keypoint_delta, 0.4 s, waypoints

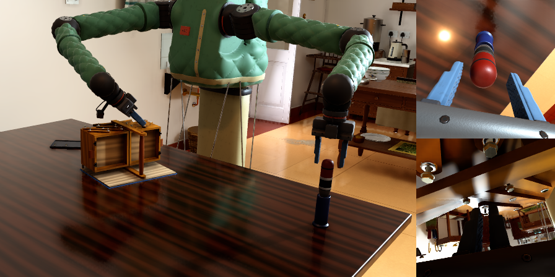R -226 452 1793, 61 70 36, -49 -2 87, 10. L 371 429 1356, 0 100 0, 93 0 -38, 59. Camera 631, 1 27 96, 100 -5 0

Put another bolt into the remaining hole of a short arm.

R477459520500504492499508491 L499501499
